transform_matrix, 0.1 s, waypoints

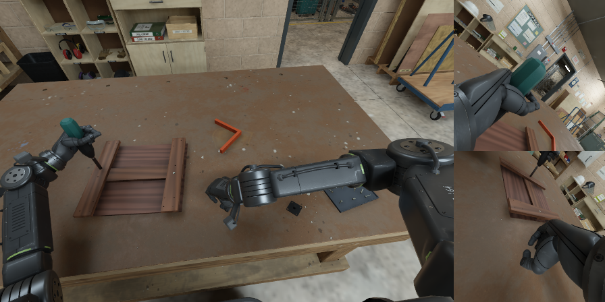R 392 -21 63, -1 -1 -100, 73 68 -1, 4, tips 15 28 91, 15 52 92, 5 36 62, -8 34 55, -18 33 50. L 603 311 187, 25 -97 4, -96 -25 -13, 0, tips 14 -25 105, 17 -31 98, 5 -36 69, -8 -32 66, -20 -31 65. Base. Camera 129 -10 595, 65 -8 -76, -12 -99 0
right matrix: -0.684 0.729 -0.012 0.392 0.729 0.684 -0.007 -0.021 0.003 -0.014 -1.000 0.063; gripper: 0.004; thumb: 0.015 0.028 0.091; index: 0.015 0.052 0.092; middle: 0.005 0.036 0.062; ring: -0.008 0.034 0.055; little: -0.018 0.033 0.050
left matrix: -0.132 -0.959 0.252 0.603 0.002 -0.254 -0.967 0.311 0.991 -0.127 0.036 0.187; gripper: 0.000; thumb: 0.014 -0.025 0.105; index: 0.017 -0.031 0.098; middle: 0.005 -0.036 0.069; ring: -0.008 -0.032 0.066; little: -0.020 -0.031 0.065
base: 0.000 0.000 0.000

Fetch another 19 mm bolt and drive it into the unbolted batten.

right matrix: -0.684 0.729 -0.014 0.393 0.729 0.684 -0.007 -0.020 0.004 -0.015 -1.000 0.063; thumb: 0.015 0.028 0.090; index: 0.015 0.051 0.091; ring: -0.008 0.034 0.056
left matrix: -0.134 -0.959 0.251 0.603 0.020 -0.256 -0.967 0.311 0.991 -0.125 0.054 0.183; thumb: 0.017 -0.046 0.099; index: 0.019 -0.016 0.088; middle: 0.005 -0.037 0.062; ring: -0.009 -0.034 0.055; little: -0.018 -0.033 0.050
